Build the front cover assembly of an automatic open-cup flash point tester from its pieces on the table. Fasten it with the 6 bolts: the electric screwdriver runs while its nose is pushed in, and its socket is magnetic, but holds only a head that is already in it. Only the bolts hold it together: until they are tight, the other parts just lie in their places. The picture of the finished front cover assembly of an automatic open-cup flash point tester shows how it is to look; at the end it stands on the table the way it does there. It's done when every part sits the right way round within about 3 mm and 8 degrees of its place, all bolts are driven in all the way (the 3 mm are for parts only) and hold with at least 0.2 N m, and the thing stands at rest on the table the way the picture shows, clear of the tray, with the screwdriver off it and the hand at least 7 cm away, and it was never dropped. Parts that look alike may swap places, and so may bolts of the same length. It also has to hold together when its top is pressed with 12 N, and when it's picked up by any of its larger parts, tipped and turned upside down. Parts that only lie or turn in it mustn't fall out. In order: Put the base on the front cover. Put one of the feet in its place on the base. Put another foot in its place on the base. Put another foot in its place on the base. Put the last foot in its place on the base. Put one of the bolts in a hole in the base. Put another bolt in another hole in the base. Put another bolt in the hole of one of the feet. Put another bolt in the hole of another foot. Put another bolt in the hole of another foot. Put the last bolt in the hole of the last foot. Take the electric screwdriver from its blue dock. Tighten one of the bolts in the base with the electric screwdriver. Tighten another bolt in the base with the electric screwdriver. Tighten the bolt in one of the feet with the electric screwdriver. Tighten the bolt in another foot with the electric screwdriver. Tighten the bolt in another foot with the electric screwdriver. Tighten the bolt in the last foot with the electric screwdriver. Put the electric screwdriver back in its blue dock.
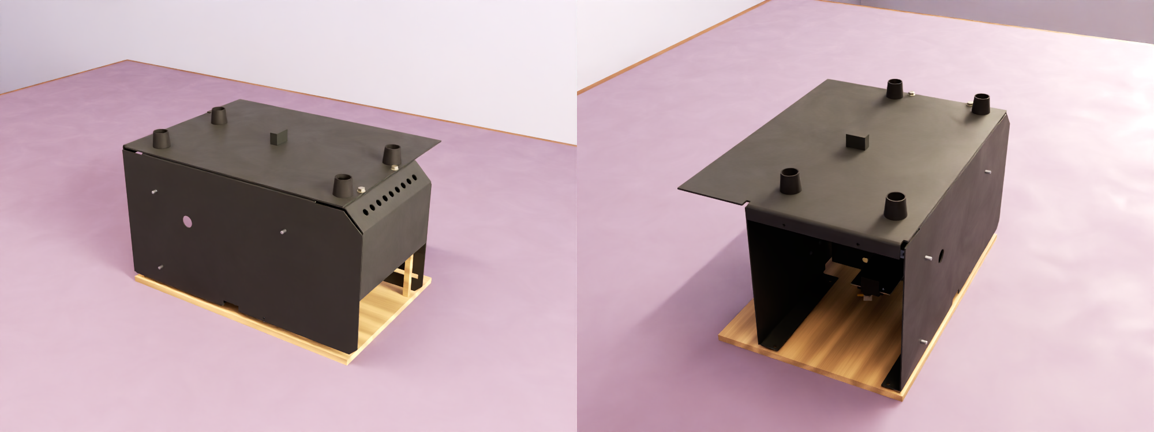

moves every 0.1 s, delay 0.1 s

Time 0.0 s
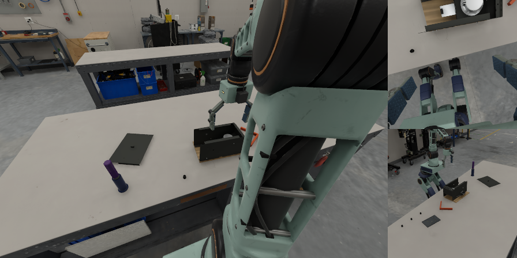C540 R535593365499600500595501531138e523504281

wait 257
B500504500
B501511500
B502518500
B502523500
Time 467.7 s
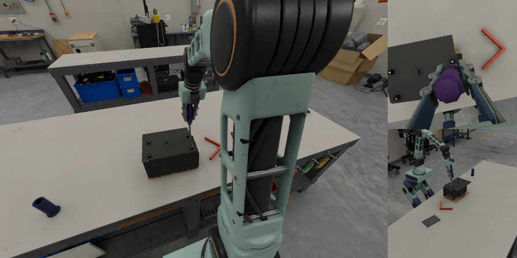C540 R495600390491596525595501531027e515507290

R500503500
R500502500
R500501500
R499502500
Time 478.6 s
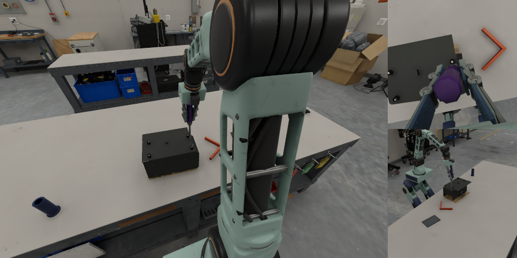C540 R495601390491596525595501531027e515507291

hold
hold
hold
hold
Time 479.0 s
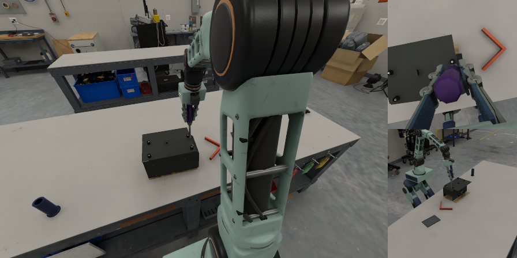C540 R495601390491596525595501531027e515507291

R500500500
hold
R501500499
R502500499
hold
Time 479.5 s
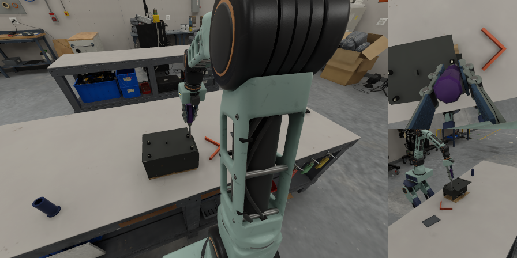C540 R495601390491596525595501531027e515507291

R502500499
R502499499
hold
hold
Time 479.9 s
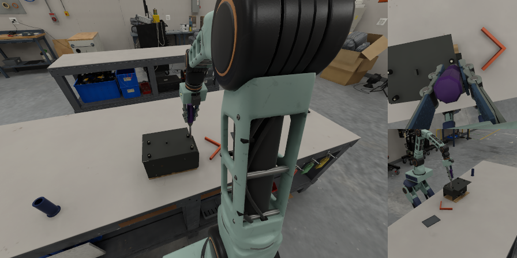C540 R496601390491596525595501531027e516507290

hold
hold
hold
hold
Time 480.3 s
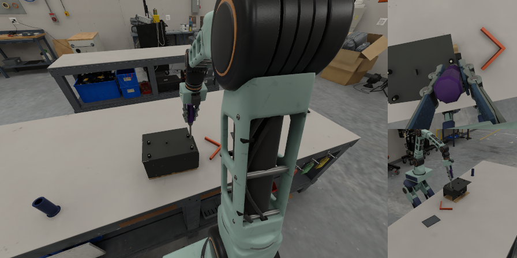C540 R496601390491596525595501531027e516507291

R500500500
R500502500
R500503500
R500504500
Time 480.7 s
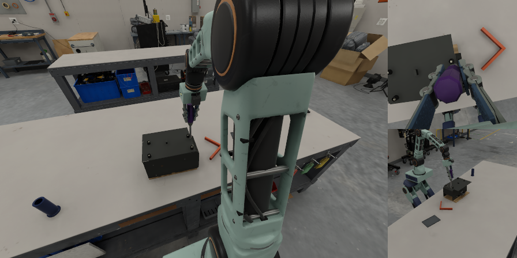C540 R496601390491596525595501531027e516507291

R500504500
R500504500
R500505500
hold
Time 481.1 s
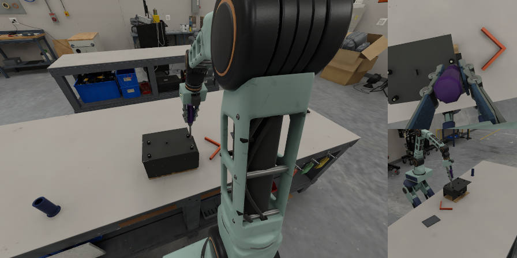C540 R496602390490596525595501531027e515507291

hold
R501505500
hold
hold
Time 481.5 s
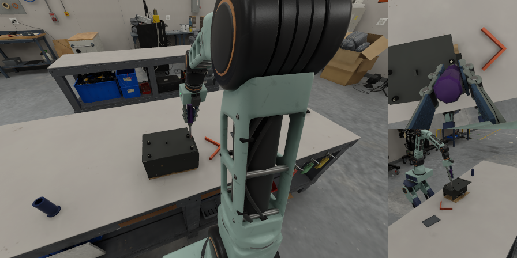C540 R496602390490596525595502531027e515507291

hold
hold
R501505500
hold
hold
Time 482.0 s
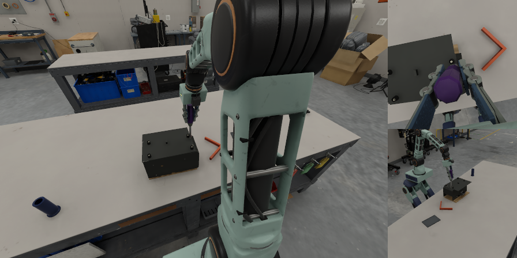C540 R496602390490596525595502531027e515507291

R500506500
hold
R501505500499500499500
hold
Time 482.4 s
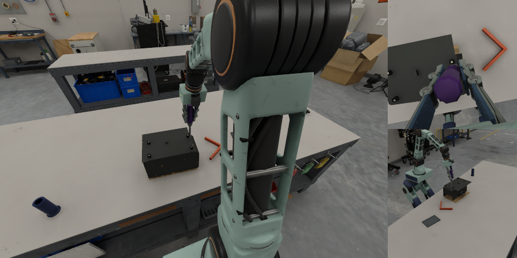C540 R495602391490596525595502531027e516507291

R502505499
R502506499
hold
hold
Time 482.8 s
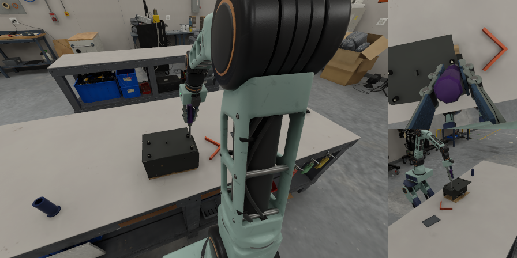C540 R495602391489596525595502531027e516507291

hold
hold
R502506499
hold
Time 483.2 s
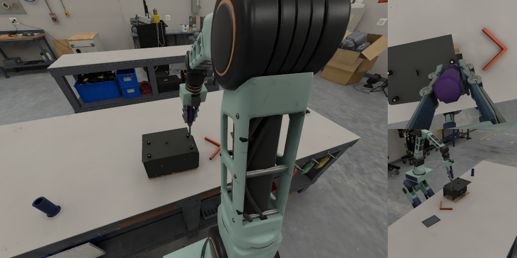C540 R495602391489596525595502531027e516507291

hold
hold
hold
hold
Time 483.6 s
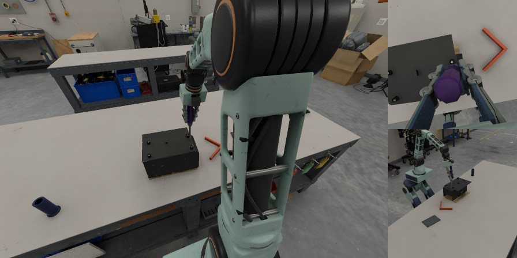C540 R495602391489596525595502531027e516507291

hold
hold
R502506499
hold
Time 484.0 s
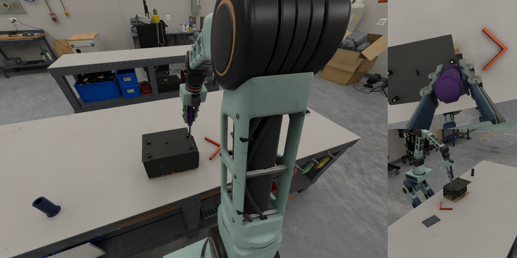C540 R495602391489596525595502531027e516507291

hold
hold
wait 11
R502503499
R502499498
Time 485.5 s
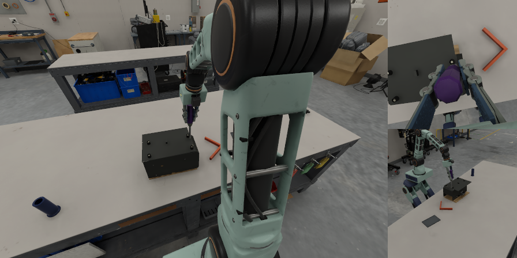C540 R495602391489596525595502531027e516507291

R502495498
R501491499
R499489502
R498491504
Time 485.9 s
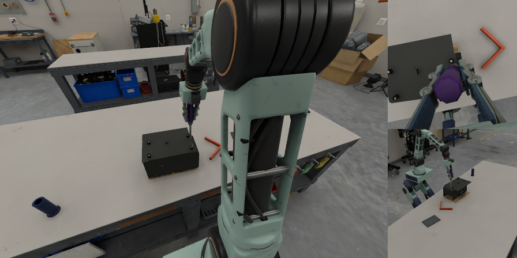C540 R496599390491597524595501531027e516507290

R498496505
hold
hold
hold
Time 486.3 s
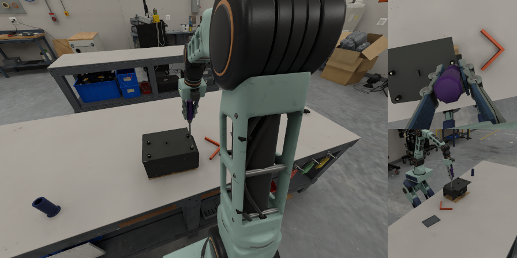C540 R495598392491597524595501531027e515507291

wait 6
R500499499
R500500498
R500502497
R500503497
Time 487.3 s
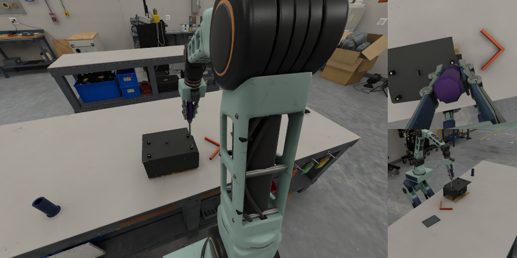C540 R495598391491597524595501531027e515507291

R500502498
R500502499
R500502499
R499503500
